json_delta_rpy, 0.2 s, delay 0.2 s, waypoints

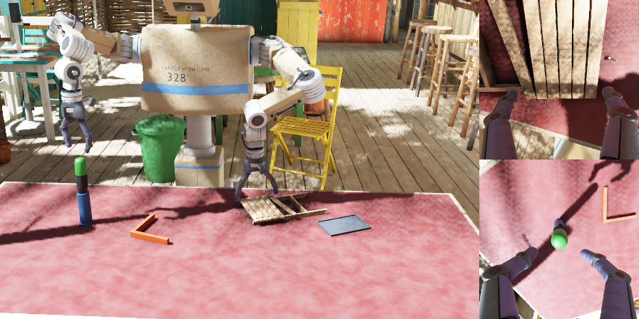R 474 -315 271, 0 0 -100, 50 87 0, 64, tips 0 -41 146, 0 40 146. L 302 240 41, -2 4 -100, 38 -92 -5, 126, tips 0 74 146, 0 -72 147. Base. Camera 1936 270 828, -93 -5 -37, -6 100 0

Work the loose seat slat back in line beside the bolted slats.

{"right": {"position": {"x": -0.2, "y": 0.3, "z": 0.1}, "rotation": {"roll": -0.1, "pitch": 0.0, "yaw": 0.0}, "thumb": {"thumb_x": 0.0, "thumb_y": -0.2, "thumb_z": 0.0}, "index": {"index_x": 0.0, "index_y": 0.5, "index_z": 0.0}}, "left": {"position": {"x": 0.1, "y": -2.0, "z": -4.0}, "rotation": {"roll": -0.2, "pitch": -0.1, "yaw": 0.4}, "grip": 0.99, "thumb": {"thumb_x": 0.0, "thumb_y": -1.1, "thumb_z": 0.1}, "index": {"index_x": 0.0, "index_y": 0.1, "index_z": 0.1}}, "base": {"forward": 0.0, "left": -0.1, "turn_left": 0.0}}
